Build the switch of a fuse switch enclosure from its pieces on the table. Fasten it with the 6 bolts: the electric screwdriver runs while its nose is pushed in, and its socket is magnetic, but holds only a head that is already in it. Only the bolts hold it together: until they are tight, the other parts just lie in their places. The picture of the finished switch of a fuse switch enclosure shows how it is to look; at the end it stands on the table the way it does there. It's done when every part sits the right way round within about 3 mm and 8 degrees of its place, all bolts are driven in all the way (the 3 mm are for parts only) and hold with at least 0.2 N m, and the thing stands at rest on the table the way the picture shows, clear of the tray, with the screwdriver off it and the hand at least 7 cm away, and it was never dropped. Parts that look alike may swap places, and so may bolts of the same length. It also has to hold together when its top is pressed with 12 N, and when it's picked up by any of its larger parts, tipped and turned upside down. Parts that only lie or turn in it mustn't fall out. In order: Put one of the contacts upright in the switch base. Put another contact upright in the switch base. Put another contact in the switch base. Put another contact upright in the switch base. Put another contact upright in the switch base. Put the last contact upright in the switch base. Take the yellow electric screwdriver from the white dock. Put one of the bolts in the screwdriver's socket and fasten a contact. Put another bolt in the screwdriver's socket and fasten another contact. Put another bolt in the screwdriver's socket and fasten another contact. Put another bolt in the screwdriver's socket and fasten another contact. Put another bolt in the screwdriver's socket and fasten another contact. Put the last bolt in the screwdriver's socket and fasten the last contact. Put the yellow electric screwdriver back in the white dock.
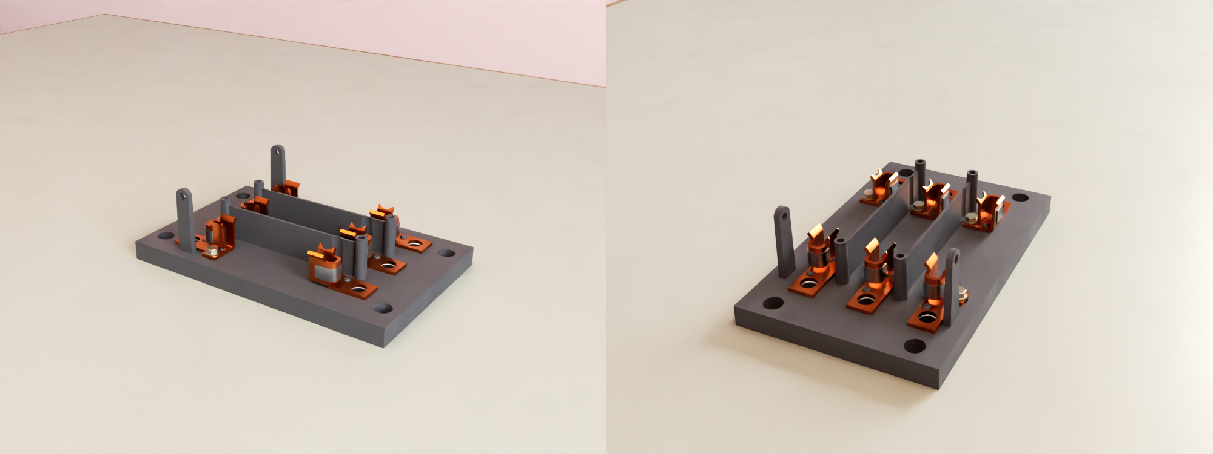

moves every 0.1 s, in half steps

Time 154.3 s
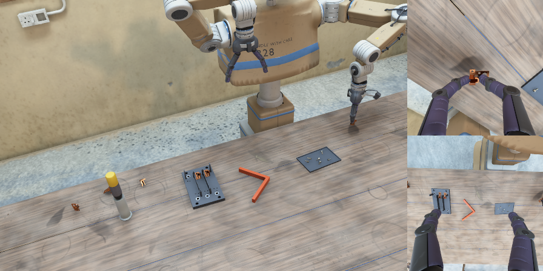C536 R523652547500600499596501527126t500426646i500574647e470584556 L635730566499600500457499410015t500515646i500484646e678636590

L432484418498448501500e428492435
L431482416498448501500
L431480412500448500500e413486443
L427480409498446501500e404486447
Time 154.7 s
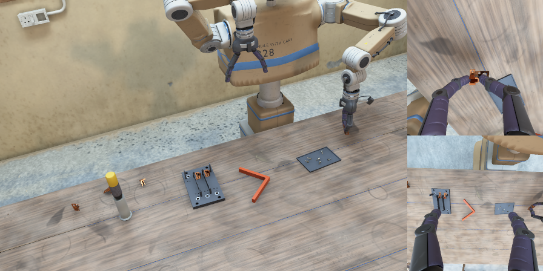C536 R523652547500600499596501527126t500426646i500574647e470584556 L620727548499600500493500400015t500515646i500484646e662634577

Re502500496 L430482414498448501500
L436482423497452499500
L453490445497464499500e426502475
Re502500499 L468486459497476499500
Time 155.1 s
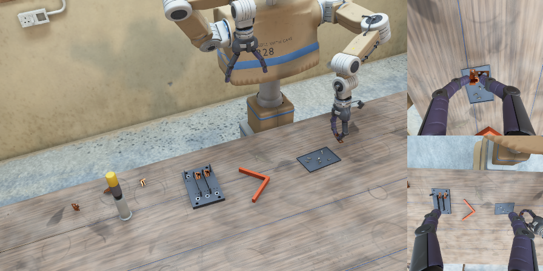C536 R523652547500600499596500527126t500426646i500574647e470584555 L608724533499600500524500403015t500515646i500484646e644633570

L484494480498486501500e466488492
Re504510502 L494500494
hold
Li500504499
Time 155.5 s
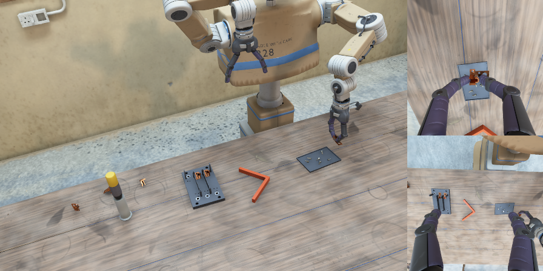C536 R523652547500600499596500527126t500426646i500574647e470584556 L607724531499600499528500404015t500515646i500484646e639632569

hold
hold
B500495500
B500488500
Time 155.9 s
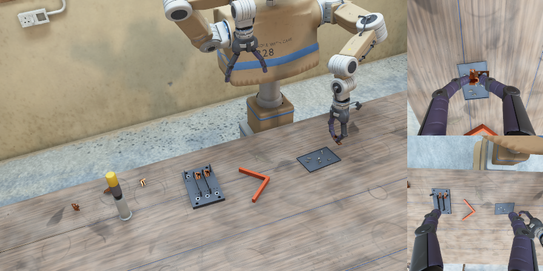C536 R523652547500600499596501527126t500426646i500574647e469584556 L607724531499600499528499404015t500515646i500484647e639632569

B500479500
B500471500
L497496502 B500462501
B500455501
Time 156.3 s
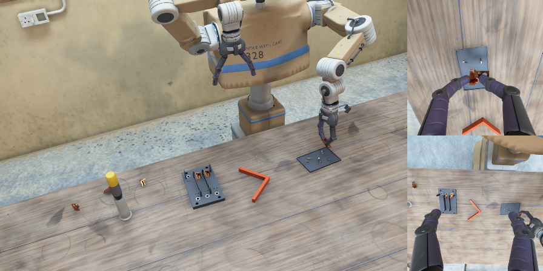C536 R512652543500600499596501527126t500426646i500574647e458584552 L596724528499600499528499404015t500515646i500484647e628632566

B500448500
B500443500
B500437500
B500433501
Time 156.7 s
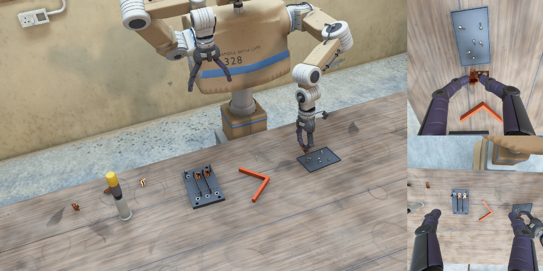C536 R486652536500600499596500527126t500426646i500574647e436584546 L570724521499600499528499404015t500515646i500484647e605632559

B500430501
B500427500
B500424500
B500425500
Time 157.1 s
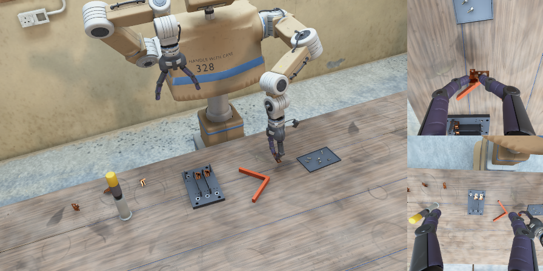C536 R457652527500600499596500527126t500426646i500574647e407584538 L541724512499600499528499404015t500515646i500484647e577632551

B500427501
B500429501
B500432500
B500436500
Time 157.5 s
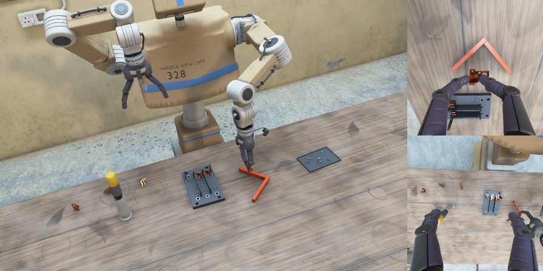C536 R429652519500600499596500528126t500426646i500574647e379584529 L513724504499600499528499404015t500515646i500484647e549632543

B500440501
B500448501
B500454500
B500461500
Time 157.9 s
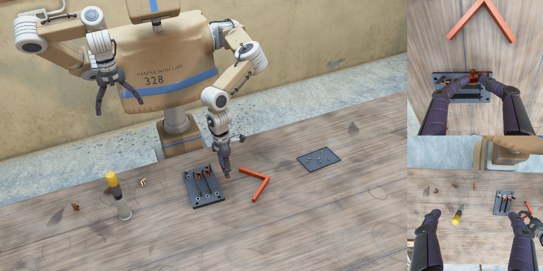C536 R409652513500600499596500528126t500426646i500574647e358584523 L493724498499600499529499404015t500515646i500484647e528632537

B500468500
B500477500
B500486500
hold
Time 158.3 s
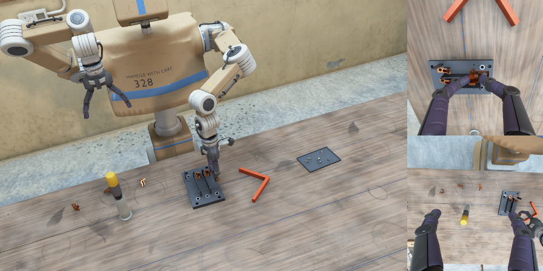C536 R400652511500600499596500528126t500426646i500574647e348584520 L484724496499600499528499404015t500515646i500484647e518632534

hold
hold
hold
hold
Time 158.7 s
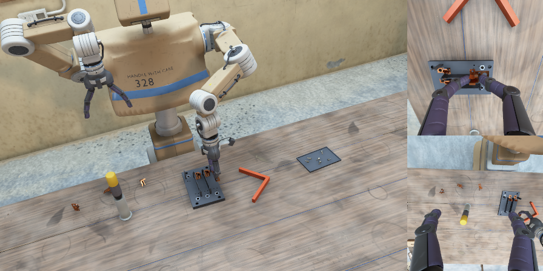C536 R401652511500600499596500528126t500426646i500574647e347584520 L485724496499600499528499404015t500515646i500484647e517632534

hold
hold
hold
hold
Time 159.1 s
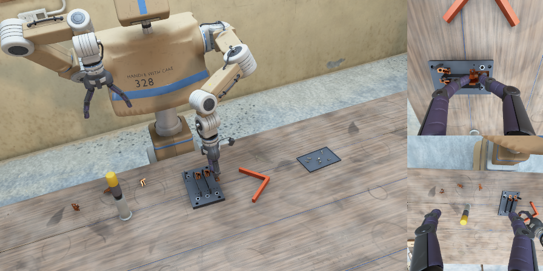C536 R401652511500600499596500528126t500426646i500574647e347584520 L485724496499600499529499404015t500515646i500484647e517632534

hold
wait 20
L498504501
L493514500
L490524500
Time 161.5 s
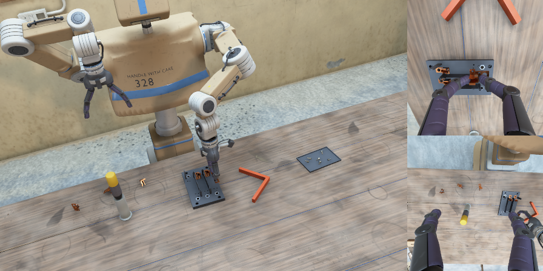C536 R401652511500600499596500528126t500426646i500574647e347584520 L484726496499600499529500404015t500515646i500484647e516633534

L490530500
L494530499
L498524501
L499514503
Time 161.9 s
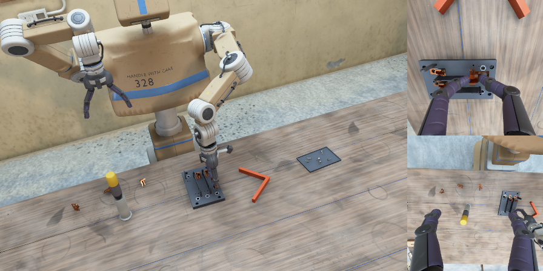C536 R401652511500600499596500528126t500426646i500574647e347584520 L483732495499600499529500404015t500515646i500484647e513637533

hold
hold
L502496503
hold
hold
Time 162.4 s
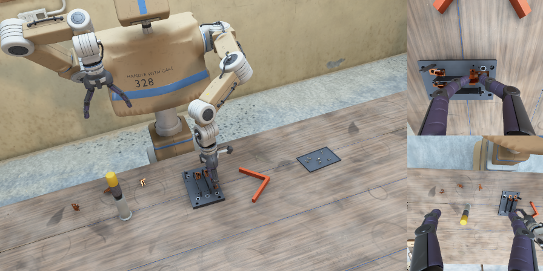C536 R401652511500600499596500528126t500426646i500574647e347584520 L483732495499600499529499404015t500515646i500484647e513638533

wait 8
L501498502
L501502502
L504508502
L504516502
L504520502498502501500
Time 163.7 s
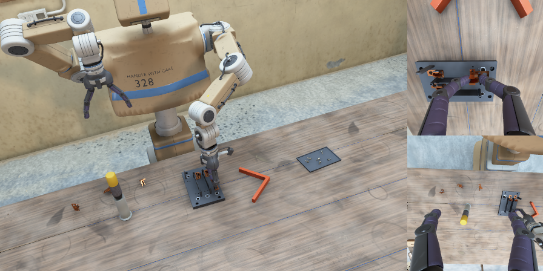C536 R401652511500600499596500528126t500426646i500574647e347584520 L483735495499600499529500404015t500515646i500484647e513639533

L502522503
L502520503
L501514504
L502508503
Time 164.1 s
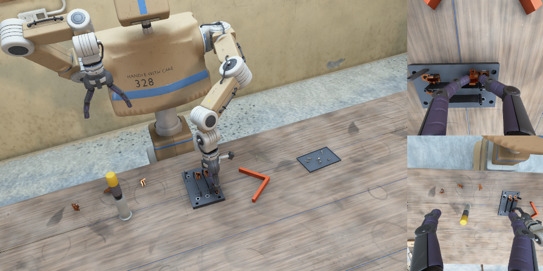C536 R401652511500600499596500528126t500426646i500574647e347584520 L483739495499600499528499404015t500515646i500484647e513642534

L502502503500502500500
hold
hold
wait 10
L499498503501498502500
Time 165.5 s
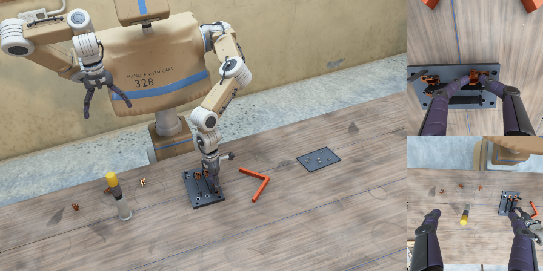C536 R401652511500600499596500528126t500426646i500574647e347584520 L483740495499600499527499404015t500515646i500484647e513643534

hold
L499496503
L499496503
hold
hold
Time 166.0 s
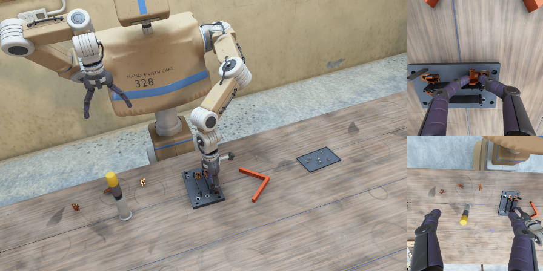C536 R401652511500600499596500528126t500426646i500574647e347584520 L483740495498600499528500404015t500515646i500484647e512643534

hold
L501498502
L501500502
L501502504
L501504504
hold
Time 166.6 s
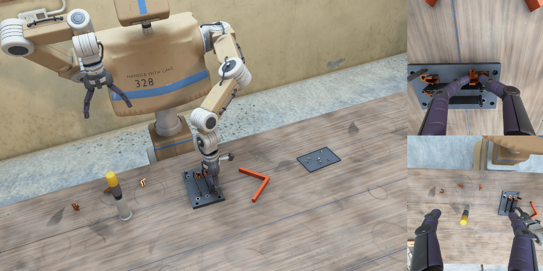C536 R401652511500600499596500528126t500426646i500574647e347584520 L483741495498600499528500404015t500515646i500484647e512644534

hold
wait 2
L502498503
hold
hold
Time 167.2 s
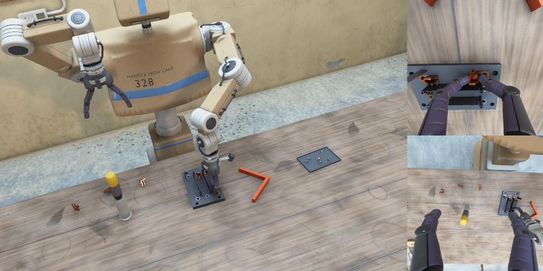C536 R401652511500600499596500528126t500426646i500574647e347584520 L483741495498600499528500404016t500515646i500483647e512644534

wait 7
Lt500498499i500503499
Lt500499500i500501500
Lt500501500i500499500
Lt500504500i500496500
Lt500506500i500494500
Lt500507500i500494500
Li500497500
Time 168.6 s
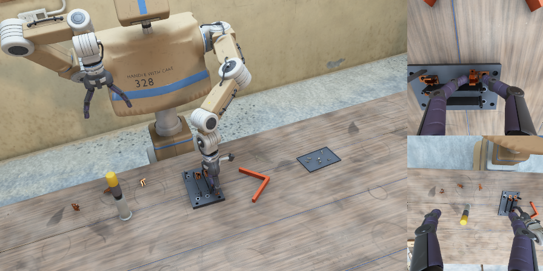C536 R401652511500600499596500528126t500426646i500574647e347584520 L483741495498600499528500404028t500522646i500477647e512644534

hold
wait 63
L499492503
L501486504
L502474503
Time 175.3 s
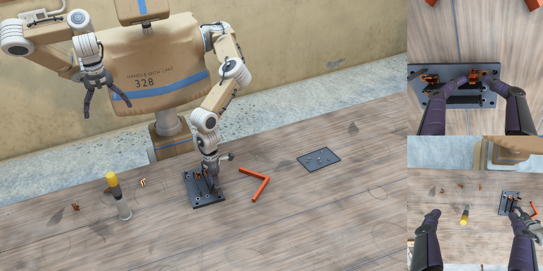C536 R401652511500600499596500528126t500426646i500574647e347584520 L483740495498600499528500404030t500524646i500477647e512643534

L502460503t500501500i500499500
L507450507500498500500
L518446517500496500500
L537452533500490500500
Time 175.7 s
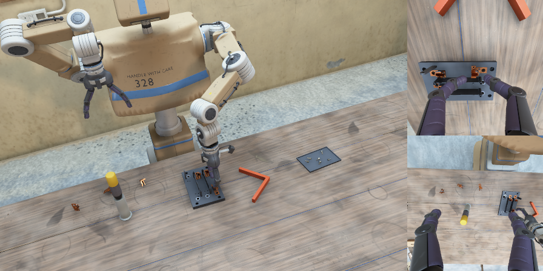C536 R401652511500600499596500528126t500426646i500574647e347584520 L484731496498600499529499404032t500524646i500476647e517637534

L554464551502484499500
L567474561502480499500
L580478569502478499500
L584480571503478501500e589472546
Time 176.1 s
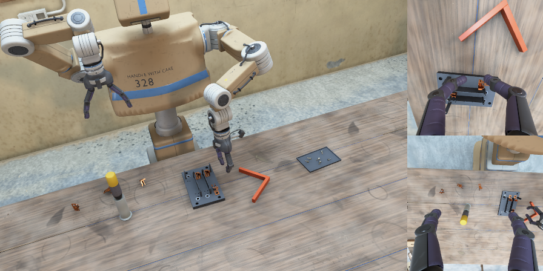C536 R401652511500600499596500528126t500426646i500574647e347584520 L498725507499600498541499409032t500524646i500476647e535633540

L582480572503478501500e581464552
L581478571502478499500
L580480572502476499500
L584478574502476499500
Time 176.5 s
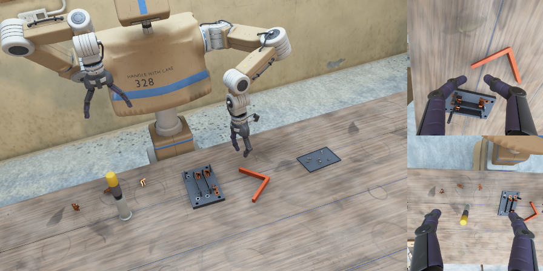C536 R401652511500600499596500528126t500426646i500574647e347584520 L512721520499600498554499416032t500524646i500476647e552628553

L589480578502476499500
L586480574502476499500
L573482569503478501500e550492582
L555486552503484501500
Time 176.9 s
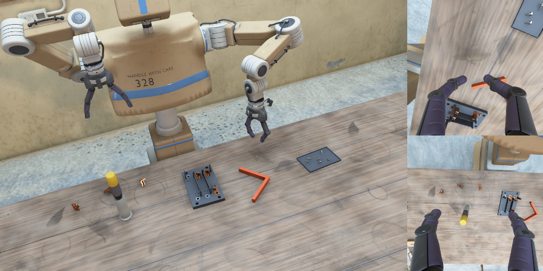C536 R401652511500600499596500528126t500426646i500574647e347584520 L532717537499600498569499427032t500524646i500476647e566626572

L536492536502490499500
L519496521
hold
hold
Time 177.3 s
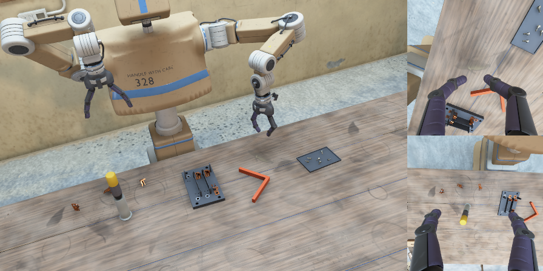C536 R401652511500600499596500528126t500426646i500574647e347584519 L537716542500600499572500430032t500524646i500476647e569626578

hold
hold
hold
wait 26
R496500501t500508500i500492500
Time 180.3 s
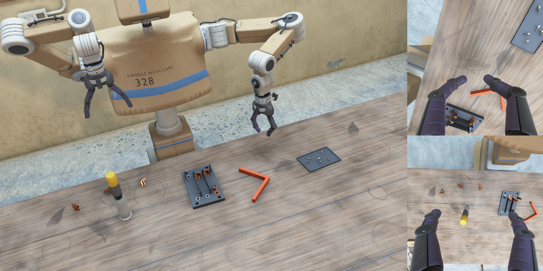C536 R401652511500600499596500528126t500426646i500573647e347584520 L537716542500600499572500430032t500524646i500476647e569626578

R489510498500502500500t500512500i500488500e492504506
R478524496t500511500i500489500e481504511
R464542490499506498500t500508499i500490499e468508510
R453558484497508499500t500506500i500489500e460514505
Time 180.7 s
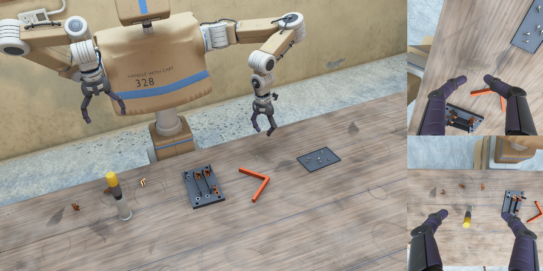C536 R398657510500600499597501526104t500439646i500560647e343585521 L537716542500600499572500430032t500524646i500476647e569626578

R441576480497510499500t500505500i500489500e454530497
R436582480499510498500t500506500i500488500
R435584479499510498500t500507500i500489500
R434584477498510501500t500508500i500489500
